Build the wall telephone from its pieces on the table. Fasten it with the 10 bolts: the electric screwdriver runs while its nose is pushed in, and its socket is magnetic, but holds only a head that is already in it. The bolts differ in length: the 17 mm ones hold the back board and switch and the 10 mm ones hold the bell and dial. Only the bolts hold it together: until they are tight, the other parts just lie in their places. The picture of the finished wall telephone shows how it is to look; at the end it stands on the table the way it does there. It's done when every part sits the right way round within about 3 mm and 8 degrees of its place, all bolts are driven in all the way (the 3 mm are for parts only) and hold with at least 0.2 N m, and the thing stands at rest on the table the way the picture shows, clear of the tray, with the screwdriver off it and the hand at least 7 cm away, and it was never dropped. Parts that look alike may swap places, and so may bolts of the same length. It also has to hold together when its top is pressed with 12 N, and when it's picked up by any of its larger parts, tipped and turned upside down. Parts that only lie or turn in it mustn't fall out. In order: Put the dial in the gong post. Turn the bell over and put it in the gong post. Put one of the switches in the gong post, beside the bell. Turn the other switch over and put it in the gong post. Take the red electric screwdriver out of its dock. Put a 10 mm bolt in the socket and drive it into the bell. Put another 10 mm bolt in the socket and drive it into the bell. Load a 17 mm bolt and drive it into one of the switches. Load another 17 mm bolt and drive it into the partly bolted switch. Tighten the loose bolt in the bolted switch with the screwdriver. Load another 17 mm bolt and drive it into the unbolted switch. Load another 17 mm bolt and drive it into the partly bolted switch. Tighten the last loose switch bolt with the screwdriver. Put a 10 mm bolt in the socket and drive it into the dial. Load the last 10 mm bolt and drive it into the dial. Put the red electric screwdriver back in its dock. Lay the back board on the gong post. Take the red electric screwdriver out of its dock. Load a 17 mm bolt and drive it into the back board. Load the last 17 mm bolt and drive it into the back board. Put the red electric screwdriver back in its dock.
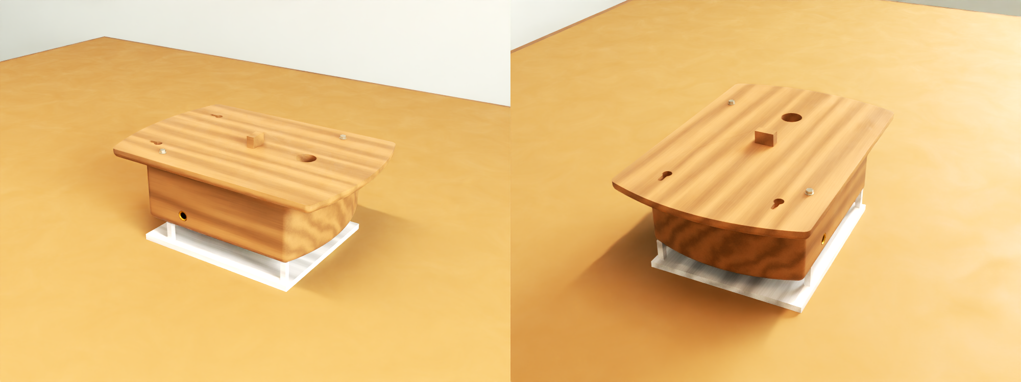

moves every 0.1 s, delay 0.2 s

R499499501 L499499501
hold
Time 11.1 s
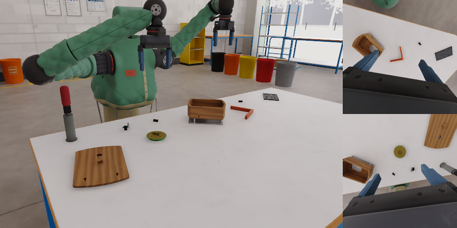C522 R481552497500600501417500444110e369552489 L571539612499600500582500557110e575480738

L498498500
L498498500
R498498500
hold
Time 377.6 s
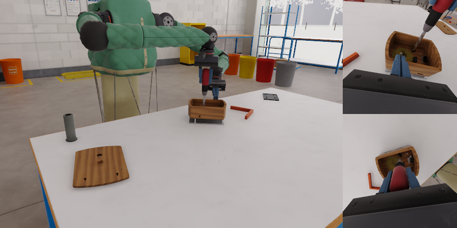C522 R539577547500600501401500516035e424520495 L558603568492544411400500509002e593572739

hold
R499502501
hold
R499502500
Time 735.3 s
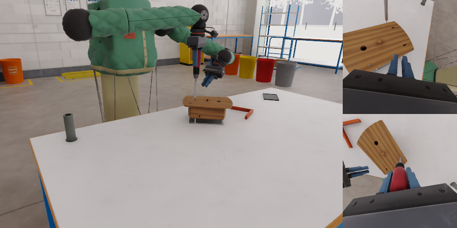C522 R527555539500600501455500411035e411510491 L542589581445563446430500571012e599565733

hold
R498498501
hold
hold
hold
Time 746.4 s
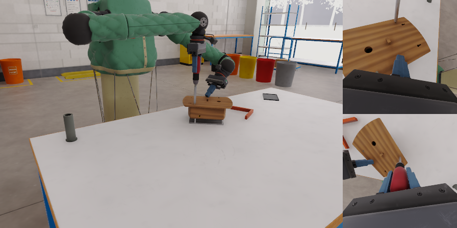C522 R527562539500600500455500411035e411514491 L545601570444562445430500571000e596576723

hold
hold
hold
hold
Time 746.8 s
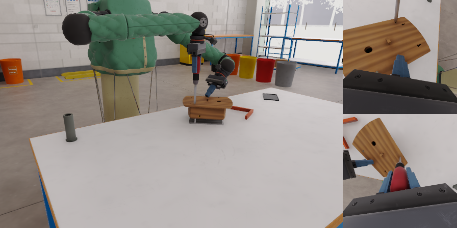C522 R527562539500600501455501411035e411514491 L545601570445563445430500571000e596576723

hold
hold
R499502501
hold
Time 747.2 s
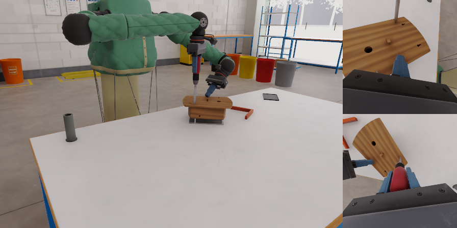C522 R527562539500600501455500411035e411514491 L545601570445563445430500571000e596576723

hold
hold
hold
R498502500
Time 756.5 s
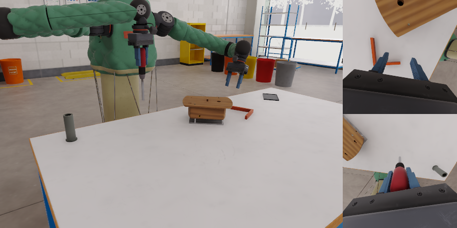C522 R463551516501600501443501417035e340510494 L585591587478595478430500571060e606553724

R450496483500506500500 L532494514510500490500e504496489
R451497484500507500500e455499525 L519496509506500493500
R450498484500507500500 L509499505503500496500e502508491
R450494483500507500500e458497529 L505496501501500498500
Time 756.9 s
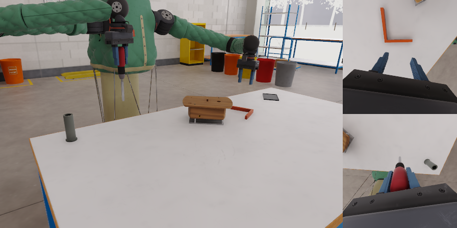C522 R442549508500600501437501422035e317509504 L603589595496600496430500571060e608546723

R450498484500508501500
R451496484500509501500
R452498485500509500500
R451496484500509500500
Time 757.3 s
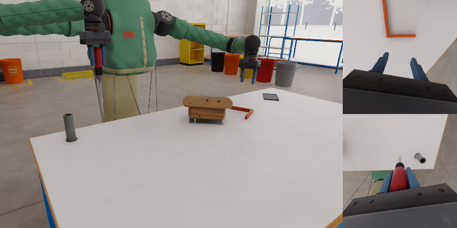C522 R420549500500600501429501430035e297509518 L606588596499600499430500571060e609546722

R455498485500508500500
R461502487500507500500
R470506490499506501500
R481509494499504501500
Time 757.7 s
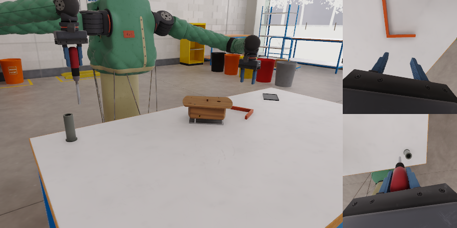C522 R400549493501600501420501440035e281508533 L606589596499600499430500571060e609546722

R490510498500502500500
R496507501
R500502502
hold
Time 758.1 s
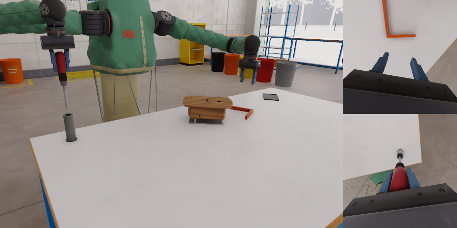C522 R390554489500600501416501445035e275508540 L606589596499600499430500571060e609547722

R500498501
hold
hold
hold
hold
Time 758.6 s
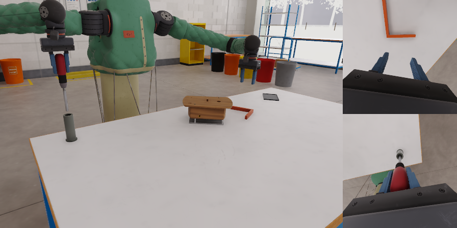C522 R390555489500600501416501445035e275508540 L606589596499600499430500571060e609547722

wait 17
R501499502
R501502501
R500504501
R499505501
R499508502
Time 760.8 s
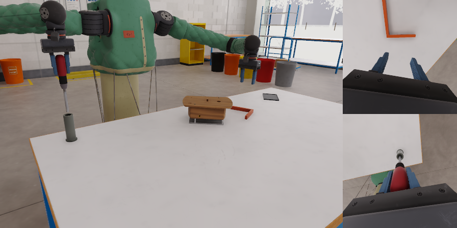C522 R390556489500600501416501445035e275508540 L606589596499600499430500571060e609547722

R500512502
R500516501
R500522501
R500527501
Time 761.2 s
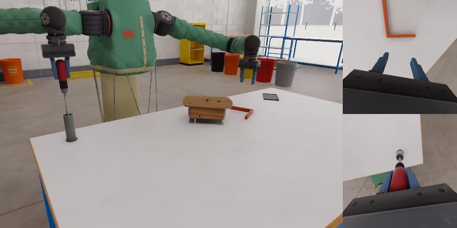C522 R390561489500600501416501445035e275509540 L606589596499600499430500571060e609547722

R500530501
R500532501
R499527501
R500518501
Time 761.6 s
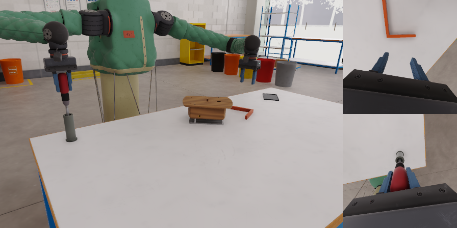C522 R390575489500600501416501445035e275510540 L606589596499600499430500571060e609547722

R500512502
R500506502
R500502502
hold
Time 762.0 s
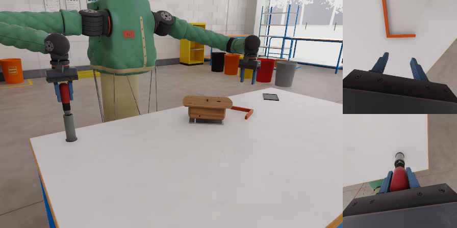C522 R390584489500600501416501445035e276511539 L606589596499600499430500571060e609546722

hold
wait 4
R500499501
R500500501
R500501502
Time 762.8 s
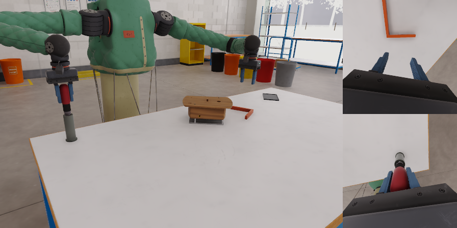C522 R390584489500600501416501445035e276511539 L606589596499600499430500571060e609547722

R500502502500500500527
R500501501
hold
hold
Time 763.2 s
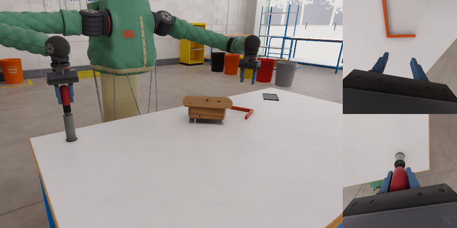C522 R390586489500600501416501445035e276511539 L606589596499600499430500571060e609547722

hold
hold
R500499501
hold
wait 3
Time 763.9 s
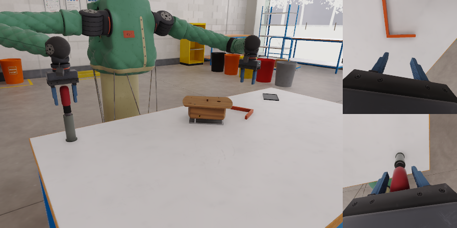C522 R390586489500600501416501445062e276511539 L606589596499600499430500571060e609547722

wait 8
R500497502
R499493502
R499485501
R500477501
R500469502
R500463502
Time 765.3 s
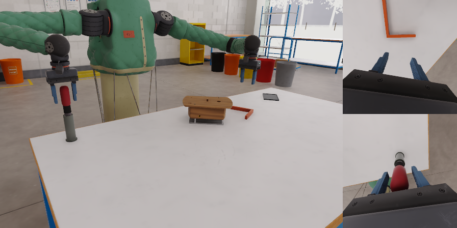C522 R390583489500600501416501445062e276511539 L606589596499600499430500571060e609547722

R500462502
R500465501
R500472501
R500481501
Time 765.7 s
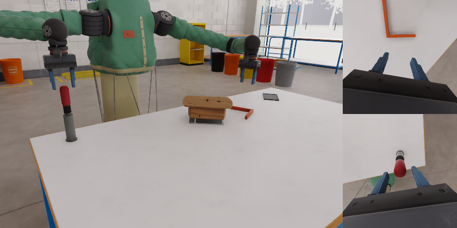C522 R390569490501600501416501445062e275509540 L606589596499600499430500571060e609547722

R500489501
hold
hold
hold
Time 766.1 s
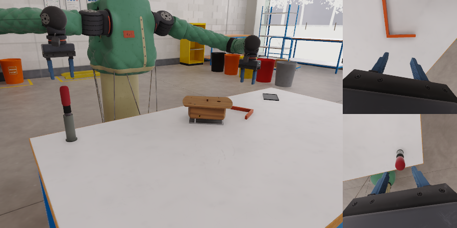C522 R390560490500600501416501445062e275509540 L606589596499600499430500571060e609547722

hold
hold
hold
hold
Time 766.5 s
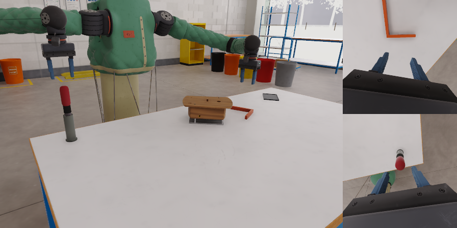C522 R390560490500600501416501445062e275509540 L606589596499600499430500571060e609547722

hold
hold
hold
hold
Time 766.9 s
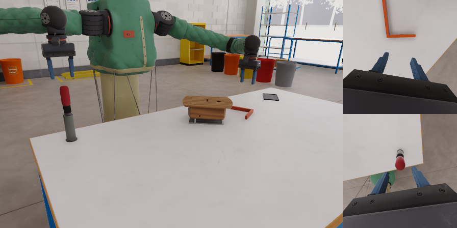C522 R390560490500600501416501445062e275509540 L606589596499600499430500571060e609547722

done
